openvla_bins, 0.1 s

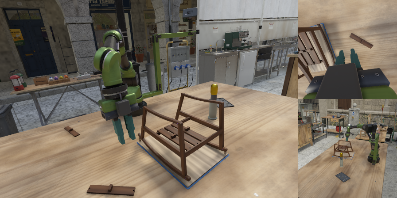R -65 110 443, 19 96 22, -85 27 -45, 22. Camera 416, -9 -93 -35

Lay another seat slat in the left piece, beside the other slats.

120 140 127 130 150 135 59
